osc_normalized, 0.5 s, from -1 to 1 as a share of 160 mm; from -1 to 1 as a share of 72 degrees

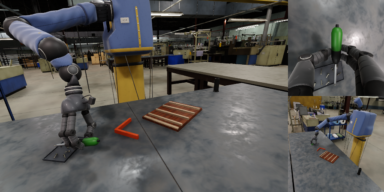R 862 -396 67, 38 3 -92, 74 -61 29, 22, tips 0 -22 176, 15 21 178, -15 22 177. Base. Camera 1343 -292 374, -91 27 -31, 30 95 -6

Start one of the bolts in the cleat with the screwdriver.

[0.011, 0.032, 0.080, 0.000, 0.000, 0.000, 0.91, 0.000, 0.000, 0.000, 0.000, 0.000, 0.000, 0.000, 0.000, 0.000, 0.000, 0.000, 0.000]
